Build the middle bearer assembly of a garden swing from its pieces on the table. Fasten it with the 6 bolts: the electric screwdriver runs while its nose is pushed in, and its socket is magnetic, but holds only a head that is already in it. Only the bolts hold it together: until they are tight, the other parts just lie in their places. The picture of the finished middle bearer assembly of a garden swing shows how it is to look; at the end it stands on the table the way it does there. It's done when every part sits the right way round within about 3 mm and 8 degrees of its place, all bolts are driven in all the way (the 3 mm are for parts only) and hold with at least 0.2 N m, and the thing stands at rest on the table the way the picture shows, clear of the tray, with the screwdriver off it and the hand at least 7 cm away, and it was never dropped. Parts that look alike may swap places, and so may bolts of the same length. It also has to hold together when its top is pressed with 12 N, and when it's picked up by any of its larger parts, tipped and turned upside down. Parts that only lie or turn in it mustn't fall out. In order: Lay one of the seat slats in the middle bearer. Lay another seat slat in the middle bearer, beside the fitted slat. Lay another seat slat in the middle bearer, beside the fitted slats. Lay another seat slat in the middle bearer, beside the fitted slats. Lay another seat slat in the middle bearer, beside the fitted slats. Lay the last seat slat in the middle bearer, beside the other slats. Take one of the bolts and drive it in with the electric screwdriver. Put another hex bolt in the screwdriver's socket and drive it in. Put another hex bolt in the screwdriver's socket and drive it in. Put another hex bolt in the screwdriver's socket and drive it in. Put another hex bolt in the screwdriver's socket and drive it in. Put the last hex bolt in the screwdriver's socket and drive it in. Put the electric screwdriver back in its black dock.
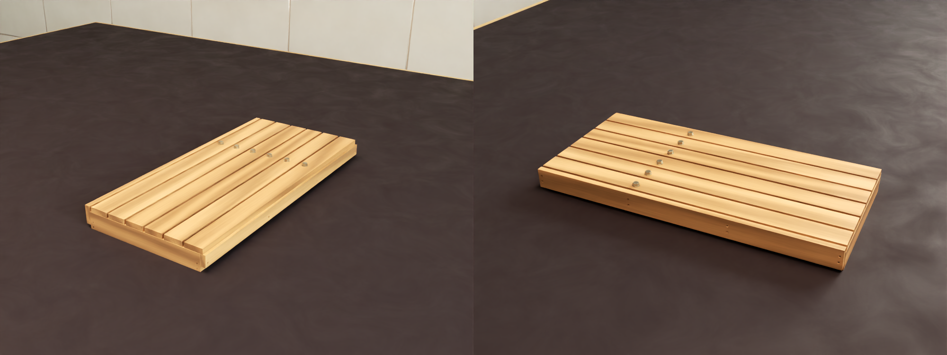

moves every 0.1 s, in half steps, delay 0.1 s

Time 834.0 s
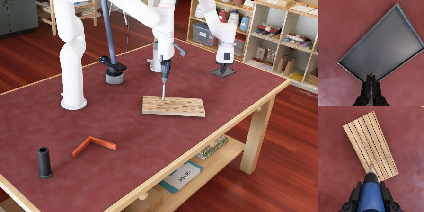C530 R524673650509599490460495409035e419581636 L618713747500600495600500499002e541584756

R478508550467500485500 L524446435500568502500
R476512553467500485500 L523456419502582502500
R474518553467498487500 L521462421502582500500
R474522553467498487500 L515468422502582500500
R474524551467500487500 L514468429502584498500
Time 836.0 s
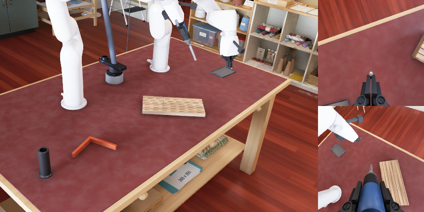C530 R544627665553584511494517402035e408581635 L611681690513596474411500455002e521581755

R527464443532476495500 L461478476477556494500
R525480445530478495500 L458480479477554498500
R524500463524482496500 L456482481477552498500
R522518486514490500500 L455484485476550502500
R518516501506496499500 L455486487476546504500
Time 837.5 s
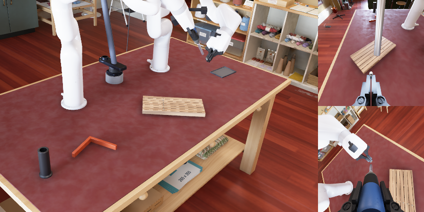C530 R552625654551575542513541410035e415581632 L580668679448562442426501567002e525581757

L490498500497510505500
hold
L500502500500502502500
hold
hold
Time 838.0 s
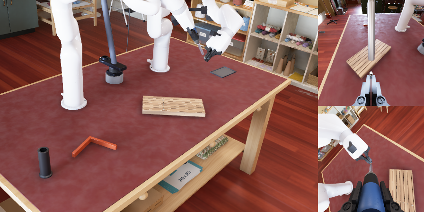C530 R552625654551575542513541410035e415581632 L578667679442559444430500572002e528581756

hold
R500498500
hold
hold
hold
hold
R500498500
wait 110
R502500502
R509510505
R512520510
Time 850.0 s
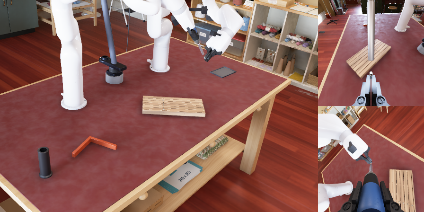C530 R553625654551575542513541410035e416581632 L578667679443559444430500571002e528581755

R510522512
R508516513
R508512509
R508510509 L500498500
hold
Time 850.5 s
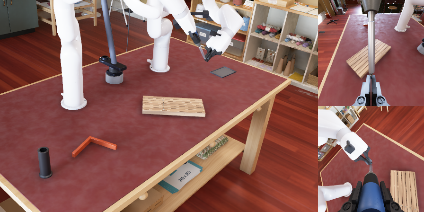C530 R555630656551575542513541410035e419581633 L578667679443559444430500571002e528581755

R503498504
R501498504
R501498506505508503500
R501500504517530515500
R500500502529550528500
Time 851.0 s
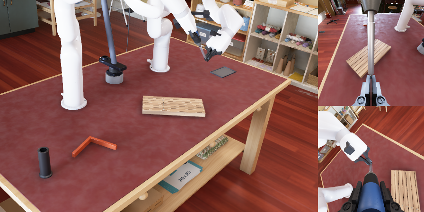C530 R556630657551575541511542410035e419581633 L578667679443560444430500571002e528581756

R502502502536560532500 L498498498505500495500
R500502502538564532500 L498498500511500490500
R501500504538564532500 L498496498512500488500
R501500504538564534500 L498498498512500488500
R502498502536562532500 L498498498510500488500
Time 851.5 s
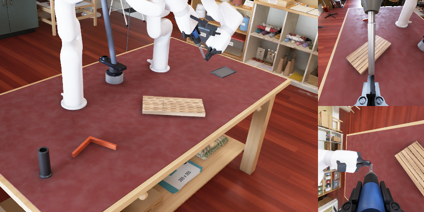C530 R556630657549579536449560438035e420581634 L578667679447567448430500571000e526581757

R500498500538564530500 L498500498511500490500
R500498500538566532500
R500498500495492497500 L500500500498500500500
L500500502496500503500
hold
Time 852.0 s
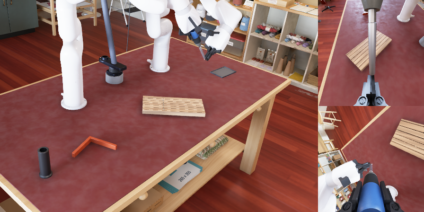C530 R556630657546581535427557463035e422581634 L578666679450571451430501571000e523581758

hold
hold
hold
hold
hold
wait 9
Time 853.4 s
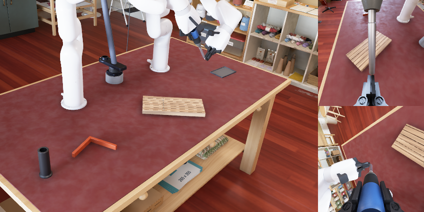C530 R556631657547581535428558461035e421581634 L578666679450571451430500571000e523581758

hold
hold
hold
hold
hold
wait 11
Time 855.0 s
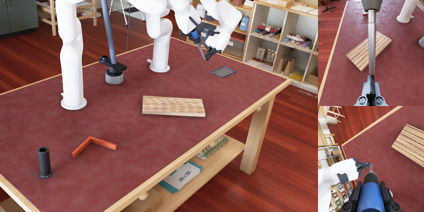C530 R556631657547581535428558461035e421581634 L578666679450571451430500571000e523581758

hold
L500500500500500500514
L500500500500500500510
hold
hold
hold
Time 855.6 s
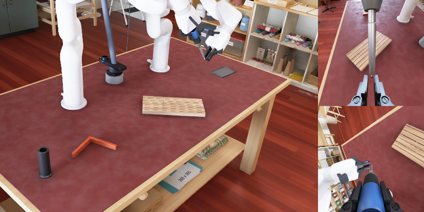C530 R556631657547581535428558461035e421581634 L578666679450571451430500571009e523581758

hold
hold
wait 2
R495490495 L505494503
R486484490 L512486510
R467488485494502501500 L522472521
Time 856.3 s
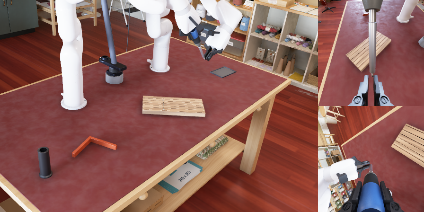C530 R555630657547581535428558461035e421581634 L579666680450571451430500571010e523581758

R445508485489502506500 L527462526500500500540
R426536492481502509500 L526462524500500500540
R419554491478504512500 L519474519500500500540
R418566494476504514500 L510486511500500500540
R417568492476504514500 L505494505500500500540
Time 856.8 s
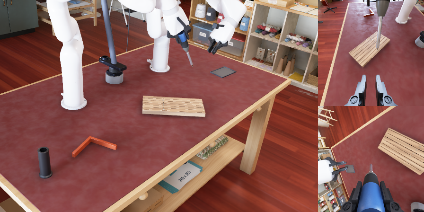C530 R541635654543587524425549457035e409581633 L584659685450571450430500571018e523581759

R419568491476506512500 L500498502500502500533
R422570495476506512500
R427570498478504512500
R433570497480504512500
R443568497484504511500
